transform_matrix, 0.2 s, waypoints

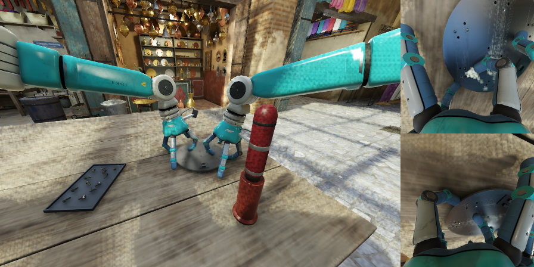R 536 -3 6, 0 24 -97, 0 97 24, 35, tips 0 -26 111, 96 0 108, 0 23 111, -91 0 113. L 550 119 7, 0 -25 -97, 0 -97 25, 37, tips 0 24 111, 96 0 108, 0 -27 112, -96 0 108. Base. Head 7 25. Camera 168 11 259, 90 11 -42, 13 -99 0
right matrix: -1.000 0.005 0.003 0.536 0.006 0.970 0.243 -0.003 -0.002 0.243 -0.970 0.006; gripper: 0.035; thumb: 0.000 -0.026 0.111; index: 0.096 0.000 0.108; middle: 0.000 0.023 0.111; ring: -0.091 0.000 0.113
left matrix: 1.000 -0.002 0.001 0.550 -0.002 -0.967 -0.255 0.119 0.001 0.255 -0.967 0.007; gripper: 0.037; thumb: 0.000 0.024 0.111; index: 0.096 0.000 0.108; middle: 0.000 -0.027 0.112; ring: -0.096 0.000 0.108
base: 0.000 0.000 0.000
head: 0.127 0.436

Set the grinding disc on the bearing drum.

right matrix: -1.000 0.001 0.001 0.536 0.001 0.967 0.254 0.001 -0.001 0.254 -0.967 0.005; gripper: 0.020; thumb: 0.000 -0.021 0.111; ring: -0.094 0.000 0.110
left matrix: 1.000 -0.004 -0.001 0.549 -0.004 -0.965 -0.261 0.115 0.000 0.261 -0.965 0.007; gripper: 0.022; thumb: 0.000 0.023 0.111; index: 0.097 0.000 0.108; middle: 0.000 -0.019 0.111
